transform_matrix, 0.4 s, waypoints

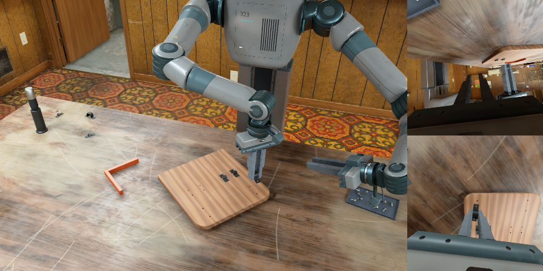R 590 110 82, -1 -1 -100, 67 -74 0, 15. L 513 284 112, -41 -85 -33, 90 -43 -2, 22. Base. Camera 1486 259 857, -77 -28 -57, -33 94 -1
right matrix: 0.738 0.675 -0.008 0.590 0.675 -0.738 -0.007 0.110 -0.010 0.000 -1.000 0.082; gripper: 0.015
left matrix: 0.129 0.904 -0.408 0.513 0.307 -0.428 -0.850 0.284 -0.943 -0.016 -0.333 0.112; gripper: 0.022
base: 0.000 0.000 0.000

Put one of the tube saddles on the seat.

right matrix: 0.627 0.779 0.000 0.599 0.779 -0.627 -0.007 0.113 -0.005 0.004 -1.000 0.068; gripper: 0.000
left matrix: 0.519 0.611 -0.598 0.499 0.410 -0.791 -0.453 0.385 -0.750 -0.010 -0.661 0.092; gripper: 0.011
